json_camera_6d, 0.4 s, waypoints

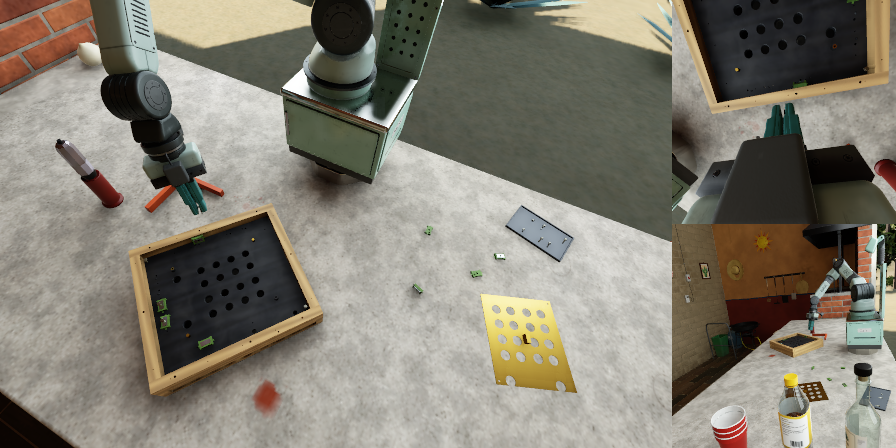R -289 -38 634, 14 75 65, -90 37 -23, 6. Camera 644, 6 -54 -84
{"arm": {"position": [-0.289, -0.038, 0.634], "rotation": [0.409, 0.557, -0.723, -0.902, 0.366, -0.228], "gripper": 0.006}}

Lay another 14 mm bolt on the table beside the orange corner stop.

{"arm": {"position": [-0.286, -0.050, 0.690], "rotation": [0.323, 0.161, -0.932, -0.910, 0.324, -0.260], "gripper": 0.000}}
